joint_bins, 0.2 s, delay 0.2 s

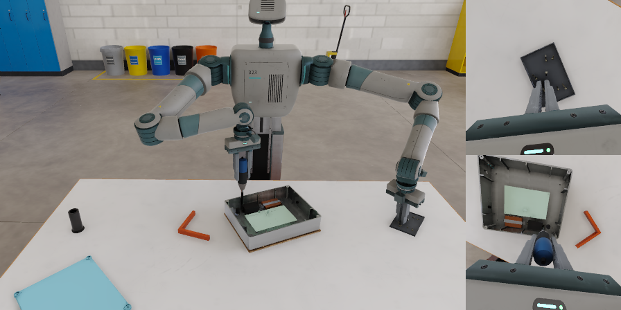R joints 70 31 -81 133 -104 100 75, 416 -100 192, 0 0 -100, 40 -92 0, 37. L joints 72 69 -108 98 73 -68 163, 461 543 17, -12 16 -98, 80 60 0, 8. Torso joints 771. Base. Camera 1604 -110 896, -89 -2 -46, -2 100 -1

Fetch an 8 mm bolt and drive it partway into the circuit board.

128 128 128 128 128 128 128 0 128 128 128 128 128 128 128 16 128 128 128 128
